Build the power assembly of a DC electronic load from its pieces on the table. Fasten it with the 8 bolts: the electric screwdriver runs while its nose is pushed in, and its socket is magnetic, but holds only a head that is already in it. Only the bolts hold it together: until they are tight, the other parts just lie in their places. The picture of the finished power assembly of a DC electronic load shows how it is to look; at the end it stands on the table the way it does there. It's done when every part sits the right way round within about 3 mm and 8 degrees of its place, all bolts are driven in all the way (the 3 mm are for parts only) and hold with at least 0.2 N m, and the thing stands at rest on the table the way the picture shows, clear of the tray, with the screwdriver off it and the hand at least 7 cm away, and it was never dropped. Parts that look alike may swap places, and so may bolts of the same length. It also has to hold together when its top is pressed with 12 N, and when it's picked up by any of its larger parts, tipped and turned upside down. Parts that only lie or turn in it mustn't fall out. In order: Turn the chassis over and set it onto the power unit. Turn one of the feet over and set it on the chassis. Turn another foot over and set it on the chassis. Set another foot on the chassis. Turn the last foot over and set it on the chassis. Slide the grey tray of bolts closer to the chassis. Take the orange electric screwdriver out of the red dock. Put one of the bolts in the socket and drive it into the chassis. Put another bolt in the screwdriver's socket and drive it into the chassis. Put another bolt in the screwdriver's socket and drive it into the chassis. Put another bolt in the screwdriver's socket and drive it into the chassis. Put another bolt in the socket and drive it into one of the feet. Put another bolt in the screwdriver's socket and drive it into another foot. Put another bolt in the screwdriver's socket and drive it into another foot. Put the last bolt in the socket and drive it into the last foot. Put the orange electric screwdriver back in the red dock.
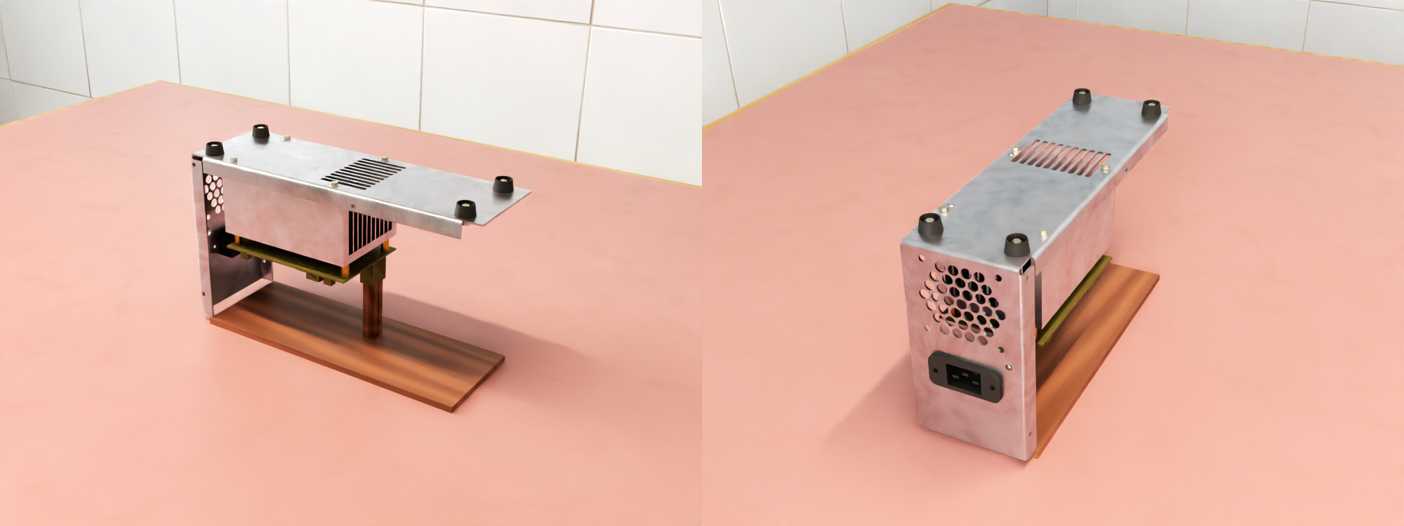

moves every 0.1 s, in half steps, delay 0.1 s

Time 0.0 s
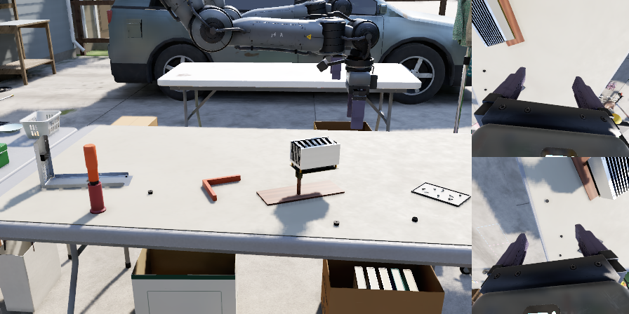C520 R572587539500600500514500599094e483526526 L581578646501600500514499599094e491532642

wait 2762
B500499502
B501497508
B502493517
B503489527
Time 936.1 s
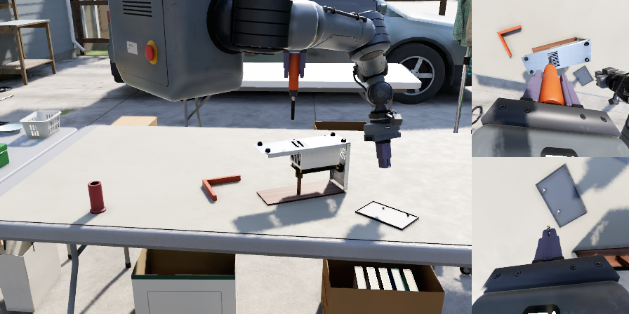C520 R606631571511596476409500459002e572533528 L540568595500600499599500489035e479476631

R509482506491466494500
R508482508491466494500
R509484506491466494500
R507488506491466494500
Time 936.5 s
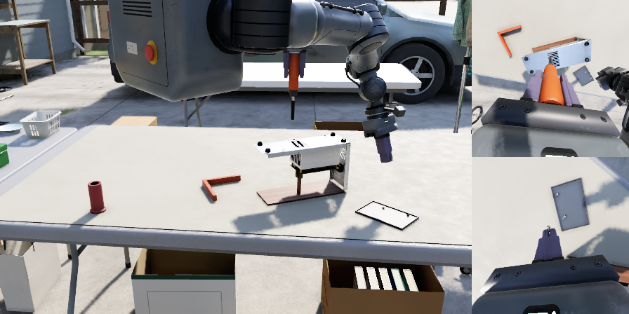C520 R608627573522594474423500436002e571529530 L540568595500600499599500489035e479476631

R505494505494464492500
R505496505494464492500
R505496503494466492500 L503498497
R503498505496466493500 L503500495
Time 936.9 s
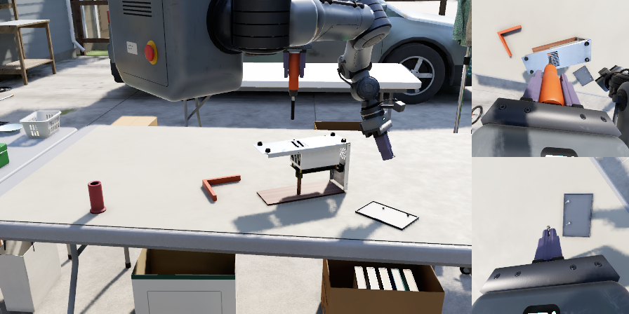C520 R609626574534591476443500418002e572525530 L540568595500600499599500489035e479476631

R503498505496466491500 L506500491
R502498507496466491500 L510498486
R502496507496466491500e514492485 L513498483
R504496507497466489500 L517500482e518502486
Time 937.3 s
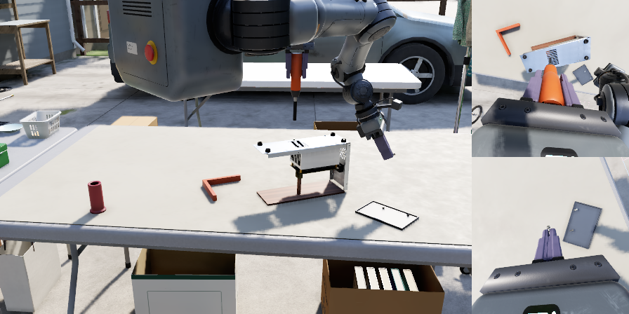C520 R610625575546587484467500406002e573522528 L542568593500600499599500489035e481476630

R503496505499466489500e519498476 L518500480
R503494511501464490500e524502469 L520500480e522496485
R503500505498466491500e525508465 L517504482
R504494509501466490500e523500469 L520500480
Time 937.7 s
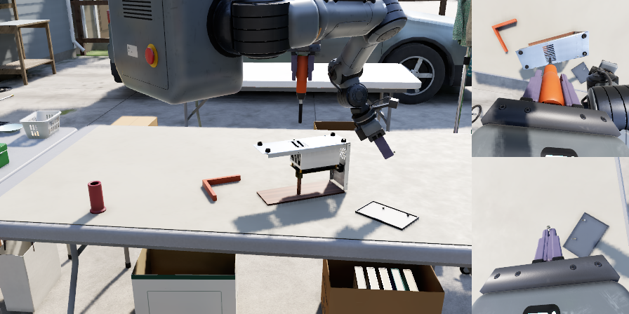C520 R610624577555583496493500400002e578521523 L546569588500600499599500489035e485478626

R502500509501464490500e524506463 L517506482
R498496506501464490500e525502461 L516500479
R502494507503466490500e526502457 L520498478
R502498507503466490500e525504453 L518504480e519504482
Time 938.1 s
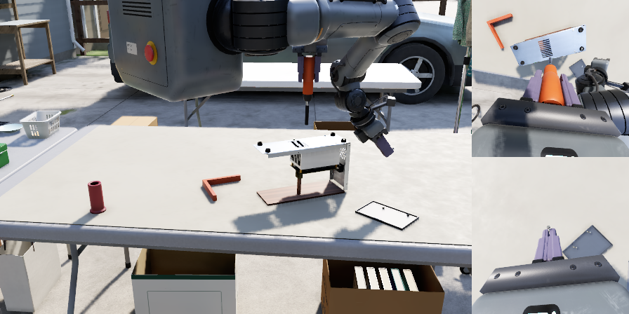C520 R610624579560579512520500402002e583521515 L550570584500600499599500489035e489477623

R500496508504466491500e526502449 L518498480
R501496511506466491500e523500450 L519500482
R500500508506464491500e522504446 L517504482
R496498507504464491500e522506438 L515500481e517500484
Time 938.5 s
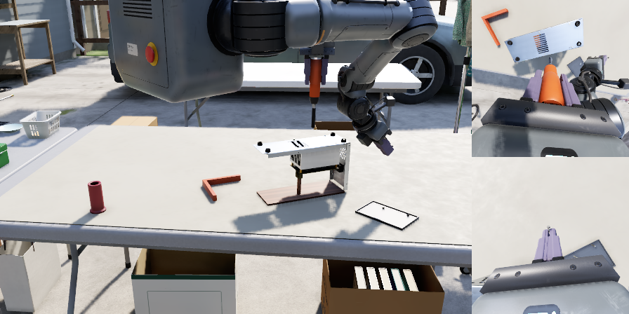C520 R611623581560574531545500411002e588522505 L554571580500600499599500489035e494478619

R497492510506464491500e520506437 L517496482
R501492513508466492500e516506438 L521498483501500498500e522492485
R496500507508464494500e514514438 L516504479
R496496507508464494500e509514442 L516500479e520498485
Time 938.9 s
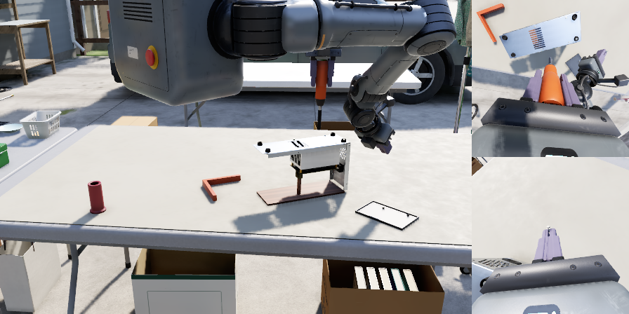C520 R610622582554568549567500426002e592524492 L558570575500600499599500489035e497480615

R496500509508464494500e506524444 L515504481
R497496512510464494500e503526447 L520498480
R494502509510464494500e501534447 L517504482
R492498506509464496500e498532450 L518502480
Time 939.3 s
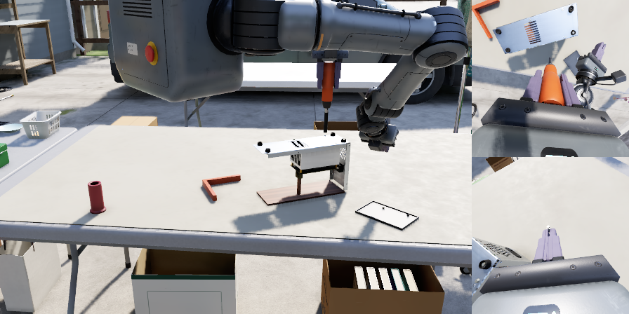C520 R608621584540561568586500449002e594530477 L562571571500600499599499489035e501480609

R490496506509464496500e496532453 L518500480
R491496504511464497500 L518498480
R485500500511464497500 L516500479
R480500497511464499500 L518502480
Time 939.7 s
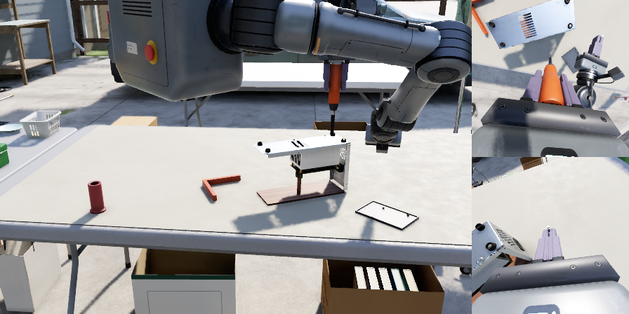C520 R606620585524556580596500471002e593534471 L565572566500600499599499489035e504481606

R479498494511466499500e497510479 L517500482
R477498492511466499500e496518476 L517500484
R475498492510464501500 L516500486
R475496492510464501500 L513502489
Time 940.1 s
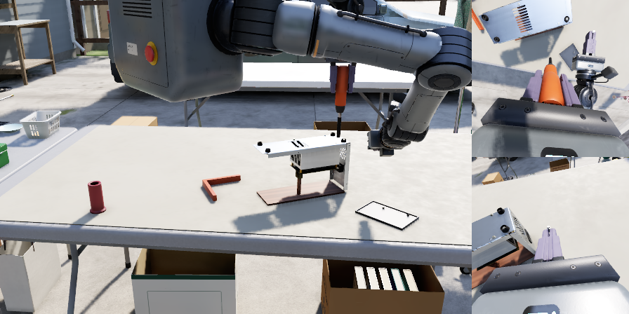C520 R601620584502549587600500498002e593536466 L569573562500600499599500489035e507482601

R478496490510466501500 L508504494
R476498488510466503500 L503506495
R474500487509464504500 L501506498
R476500488510464503500 L500506500
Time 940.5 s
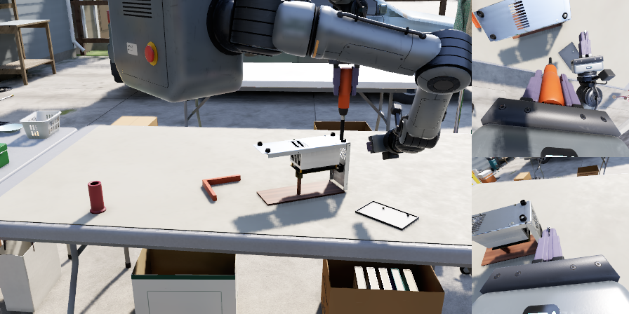C520 R596619581477542588597500525002e592537466 L570574561500600499599499489035e509483599

R476498488509466504500 L500506500
R475496485509466504500 L500506500
R468496479507470504500 L500506500
R460498471505476503500 L501506502
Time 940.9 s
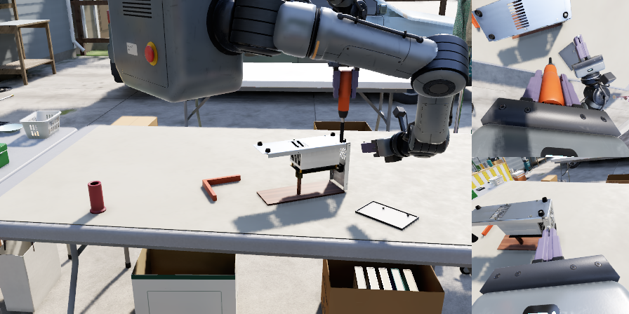C520 R590619577454535582587500549002e592540470 L570576561501600499599499489035e509484599

R448498460503482503500 L499506502
R440498452503488503500e499492456 L500506500
R439498449 L501506498
R444500453e494496445 L501504498
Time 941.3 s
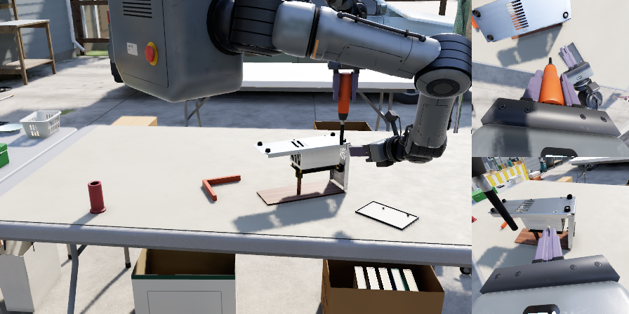C520 R578618568444531577581500559002e592539465 L570577561501600499599499489035e509485599

R461500467 L500502500
R476502481
R489500493
L502498501
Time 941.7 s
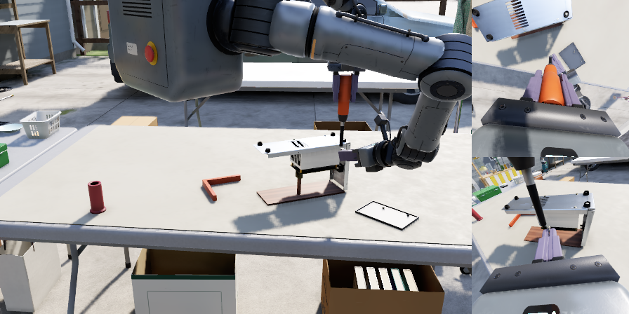C520 R571618562444531577581500559002e591538457 L570578561501600499599499489035e510486599

R500500500
hold
hold
hold
R500500500
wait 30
L499500502
L500504506
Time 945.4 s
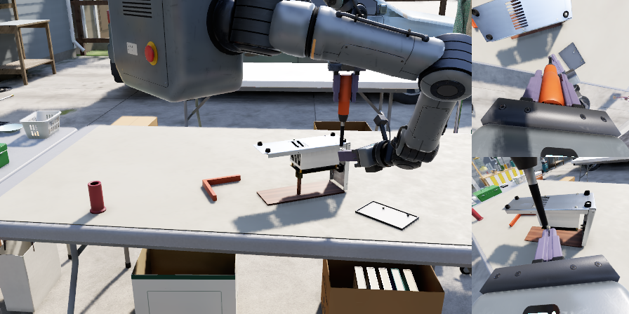C520 R570618562444531577581501559002e591538456 L571578561501600499599499489035e510486599

L502508509
L503508505
L501504502
L500502500
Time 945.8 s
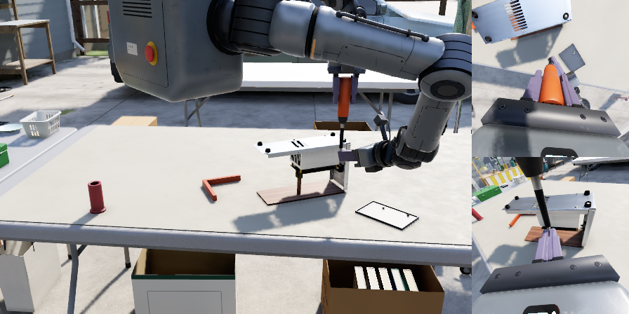C520 R570618562444531577581501559002e591538456 L571580562500600499599499489035e510487600

hold
L501500498
L501500498
R500498500 L500500500
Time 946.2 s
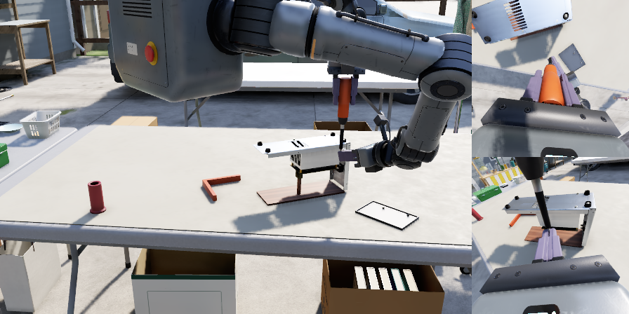C520 R570619562444532576581501559002e591538456 L571581562501600499599499489035e510487600

hold
hold
hold
hold
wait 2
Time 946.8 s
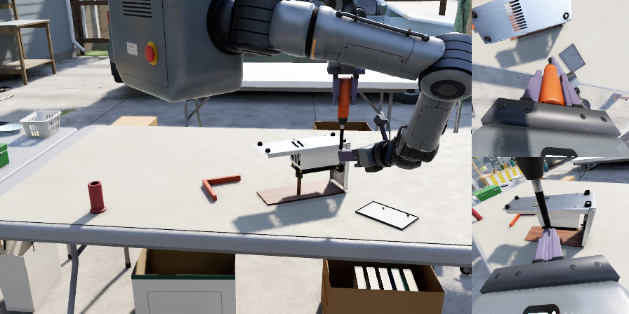C520 R570618562444532576581501559002e591538456 L571581562501600499599499489035e510487600

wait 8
L500500500500510500500
L500500500500532500500
L501500498500550500500
L501500498500558500500e495480486
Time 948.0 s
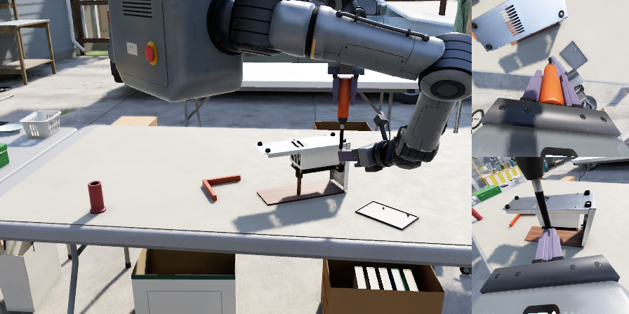C520 R570618562444532576581501559002e591538456 L571581562500600499596499473035e510487599

L500500500500560500500
L500500500500558500500
L500500500500558500500
L502500501500558500500
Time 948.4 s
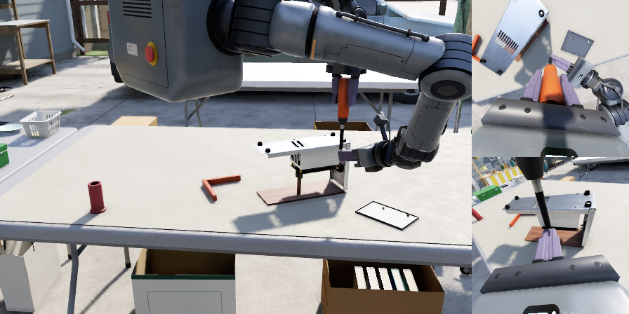C520 R570618562444532577581501559002e591538456 L571581562500600499574500433035e509483596

L502500501500558500500
L500498500500556500500
L500498500500552500500e495482486
L500498500500548500500
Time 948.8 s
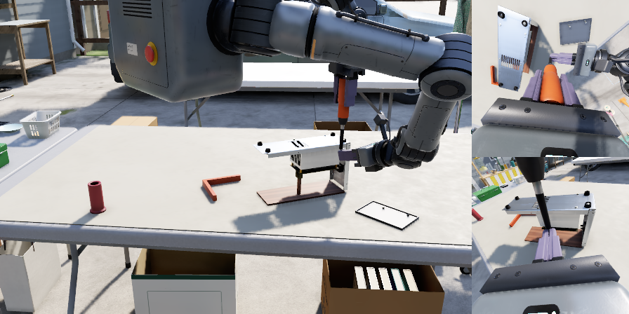C520 R570618562444531577581500559001e591538456 L570581562499600499539499408035e508480594

L500498500499546502500e499496498
L500496500499544502500
L500496500500542500500
L498498499500540500500
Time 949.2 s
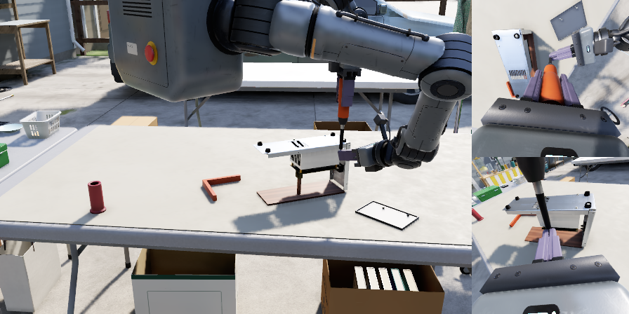C520 R570618562444531577581500559001e591538456 L570581562499600499504500400035e508478592

L498496499499532502500e501502504
L500496500499516502500
hold
L500496500
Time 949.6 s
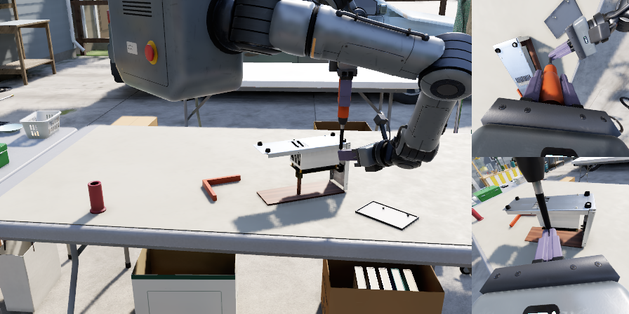C520 R570618562444531577581500559002e591538456 L570581562499600500485500401035e508478592

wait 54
L500498500
R500504500498500499514 L500500500
R500502500498500499510
hold
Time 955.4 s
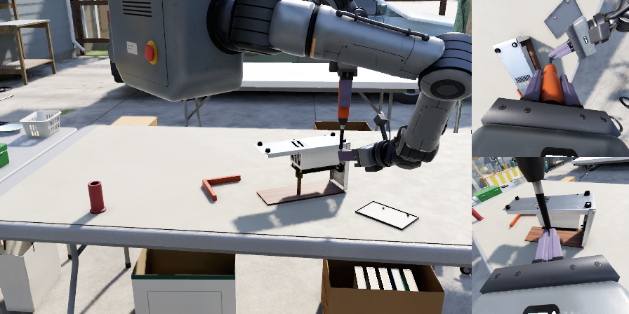C520 R570618562444532576581501559002e591538457 L570581562499600500486499401035e508478592

hold
hold
hold
R503500497 L500496500
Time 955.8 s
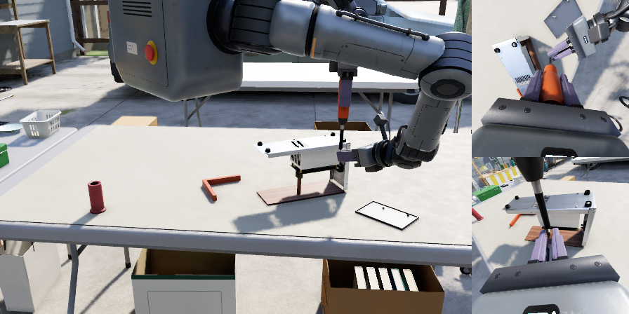C520 R570618561444532576581501559012e591538456 L570581562498600499486499401035e508478592

R506502491 L500494500
R514502485
R522504479
R532510481 L499496502
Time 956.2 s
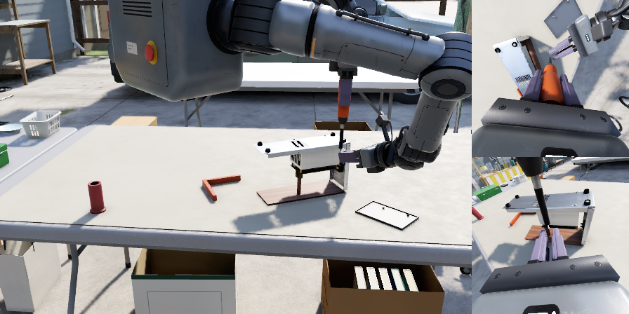C520 R572619559444532576581501559012e591538455 L570580562498600499486499401035e508478592

R543520493 L501494504
R552530515 L500492516
R556540537 L501490535
R559546552 L500488556
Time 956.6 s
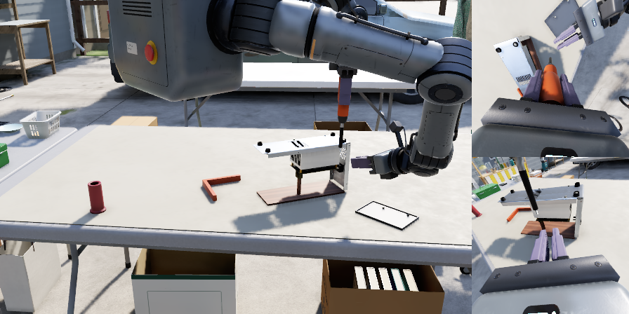C520 R583624559444532576581501559012e590544462 L570579564498600499485499401035e507477594

R563546560501502498500 L499488574
R566546563499508498500 L501488585
R570546566497512497500 L503488594
R569542561495520497500 L503490594
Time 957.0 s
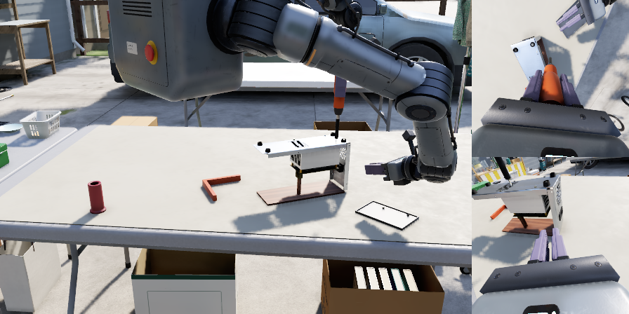C520 R595633571445532577582501558012e587555475 L570577579498600499486499401035e504476600

R565536554491528494500 L501492593e482514545
R558530540487536493500 L501496583501500498500e487524548
R548520529485540494500 L505502569e494524538
R535512517485542494500 L505508551
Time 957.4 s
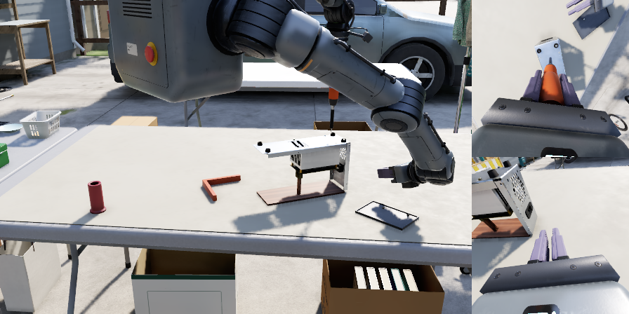C520 R608641582462539584591501541012e581563487 L570576599499600499486499401035e500478610

R525508507485544494500 L504516532e502520515
R516506500483544495500 L502516517
R515502500482544497500 L500512506e504518509
R514502502484544500500 L501506502
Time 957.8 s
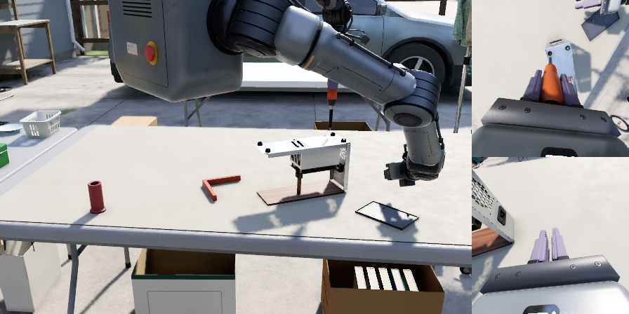C520 R614644585492550586600500510012e585557479 L571579607499600499486499401035e500482614

R516502500483544502500 L500502500
R515504498483544502500
R515502498485544502500
R511504497484544504500
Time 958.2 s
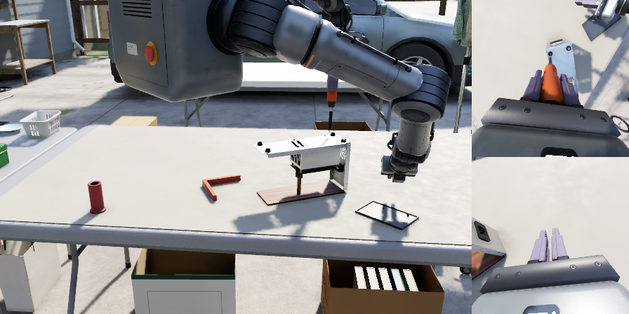C520 R618644585519561577597500476012e587554475 L571580607499600499485499401035e500484615

R511504499486544507500
R513502499485544509500
R511502497485544509500
R510502494487544509500
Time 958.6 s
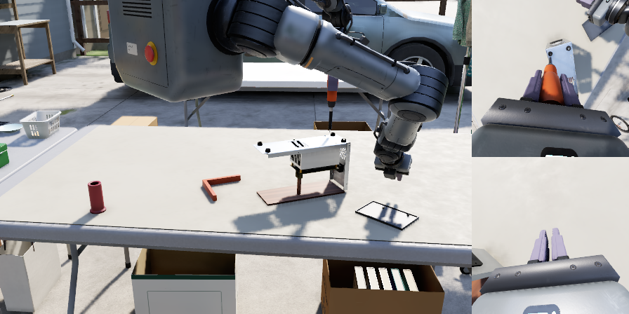C520 R620645584539570560583501445012e586555478 L571580607499600499486499401035e500484615

R508504492487544511500
R506502493488544513500
R504502493490544514500
R501502490490542514500
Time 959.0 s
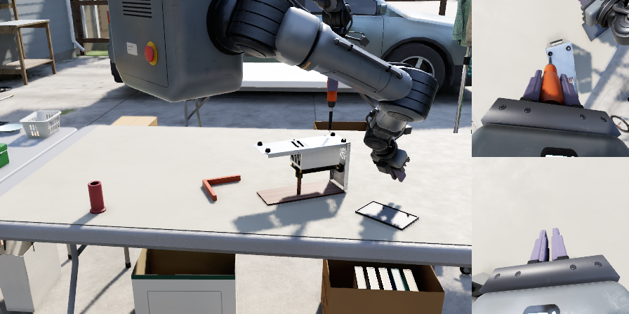C520 R622645583549579538560501420012e584557486 L571580607499600499486499401035e500484615

R499502489492542514500
R499502489492544514500
R497502489494544515500
R494500490496544515500
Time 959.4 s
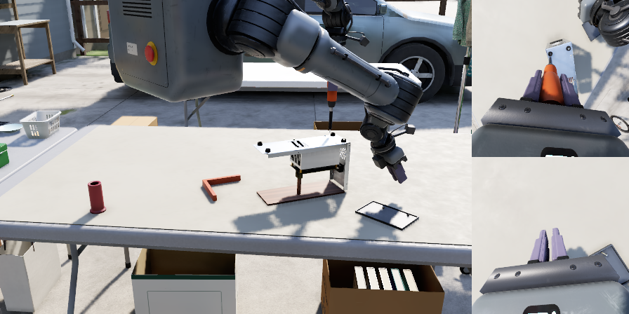C520 R622646580549586516531500405012e580561496 L571580607499600499486499401035e500484615

R495500488497544518500
R494500490498544516500
R494500490500544516500
R494500492502542517500
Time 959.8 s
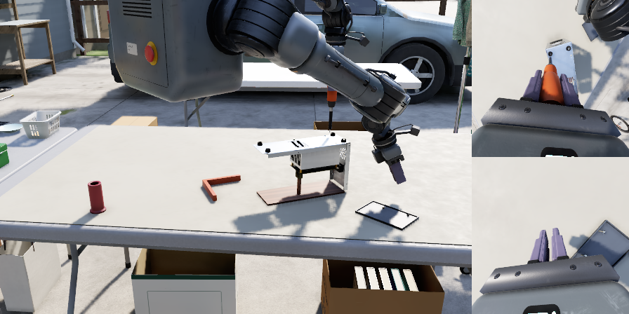C520 R621646578540592499497500400012e574562506 L571580607499600499486499401035e500484615

R494498490502542515500
R492498492504544516500
R491500494506544516500
R493500494507542514500
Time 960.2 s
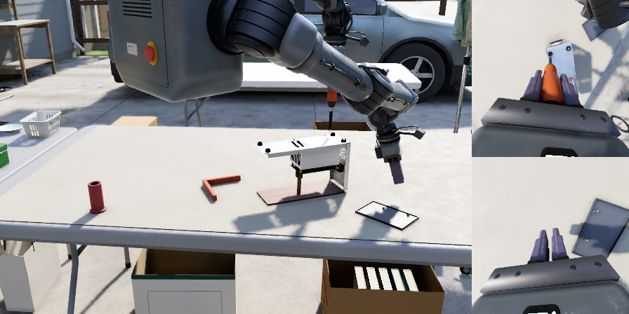C520 R619646576526596490464501407012e571559515 L571580607499600499486499401035e500484615

R493498494507542514500
R491498494509544513500
R489500493510544511500
R487502488512542511500
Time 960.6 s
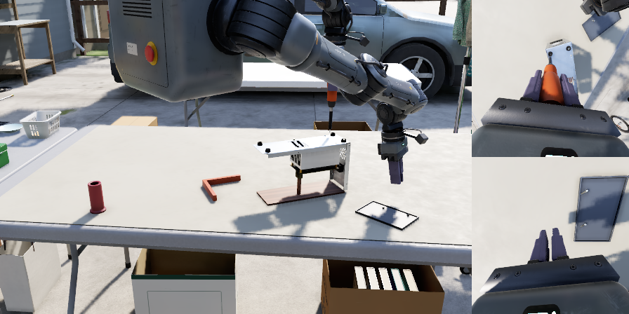C520 R617646575511599491432500427012e570556519 L571580607499600499486499401035e500484615

R485502488513542512500
R487502488514544510500
R485500488514544510500
R483502487514542508500
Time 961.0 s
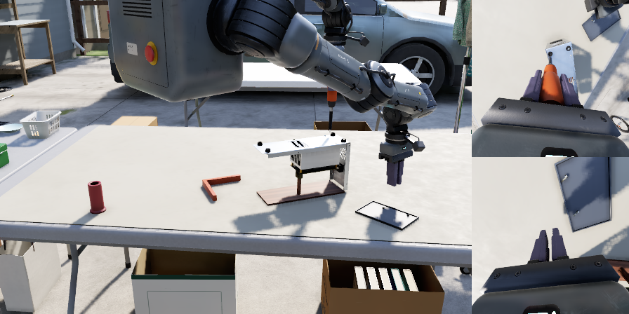C520 R615646572502600497414500449012e572560513 L571580607499600499486499401035e500484615

R485502488515542506500
R485502488515544504500
R487500488515544504500
R487502488516542502500
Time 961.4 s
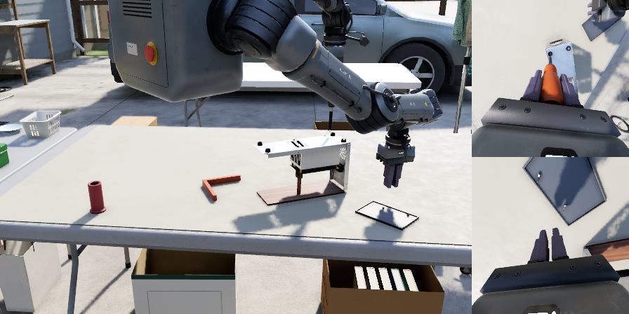C520 R611646569499600509402500481012e571570501 L571580607499600499486499401035e500484615

R488502489516542500500
R488502489516544500500
R490500489517544498500
R490502489517542496500
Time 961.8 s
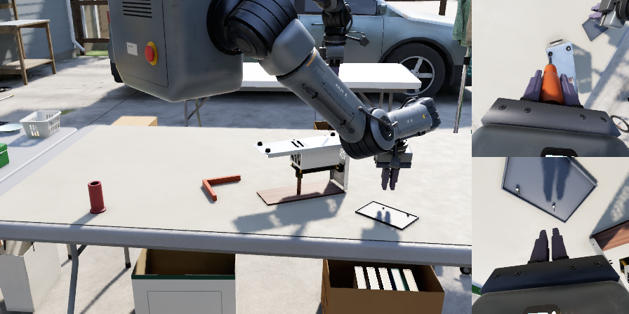C520 R608647566503598521401500514012e566580489 L571580607499600499486499401035e500484615

R491502487516542496500
R493508488514538495500
R494516492512532495500
R495526495507522496500
